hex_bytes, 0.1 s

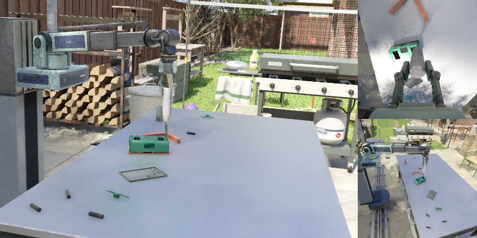R -33 303 1789, 2 100 0, 100 -2 -5, 37. Base. Camera 555, 1 23 97, 100 -5 0

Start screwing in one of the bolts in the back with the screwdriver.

7EF81F800800800800FC5800800800
